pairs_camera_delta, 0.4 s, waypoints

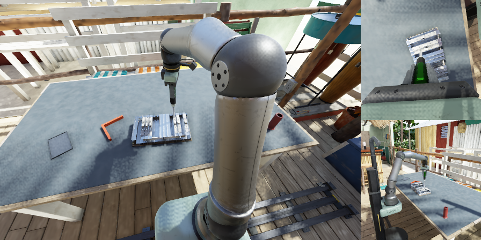R -35 -127 637, -1 67 74, -12 73 -67, 27. Base. Camera 630, 0 -67 -74

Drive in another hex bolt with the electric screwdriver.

position x=-69 y=+0 z=-8 grip=-27 | base forward=+0 left=+0 turn_left=+0.0
